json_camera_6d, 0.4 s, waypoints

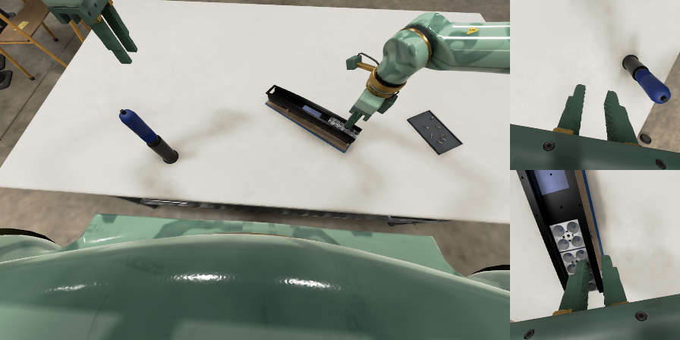R 281 -142 496, -1 37 93, 62 -73 29, 16. L -254 -235 334, 0 36 93, -7 93 -36, 24. Base. Camera 484, 0 -36 -93
{"right": {"position": [0.281, -0.142, 0.496], "rotation": [-0.782, -0.583, 0.223, 0.624, -0.726, 0.289], "gripper": 0.016}, "left": {"position": [-0.254, -0.235, 0.334], "rotation": [0.998, 0.063, -0.024, -0.067, 0.929, -0.363], "gripper": 0.024}, "base": [0.000, 0.000, 0.000]}

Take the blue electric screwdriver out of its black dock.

{"right": {"position": [0.283, -0.146, 0.490], "rotation": [-0.782, -0.583, 0.222, 0.624, -0.726, 0.289], "gripper": 0.023}, "left": {"position": [-0.254, -0.235, 0.334], "rotation": [0.998, 0.063, -0.024, -0.067, 0.929, -0.363], "gripper": 0.024}, "base": [0.000, 0.000, 0.000]}
